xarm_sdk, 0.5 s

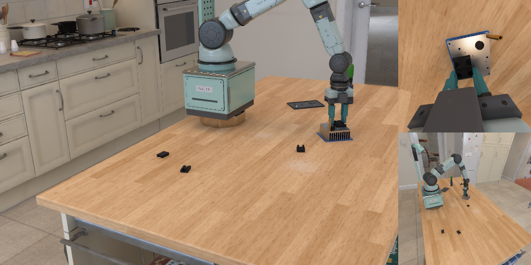R 479 50 57, 0 0 -100, -79 -61 0, 37. Camera 955 -1665 642, -51 79 -34, 85 53 -4
arm.set_servo_cartesian([478.9, 49.5, 56.5, -180.0, -0.1, -52.3])
arm.set_gripper_position(337)

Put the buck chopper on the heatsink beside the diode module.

arm.set_servo_cartesian([478.9, 49.6, 56.5, -180.0, -0.1, -52.3])
arm.set_gripper_position(473)
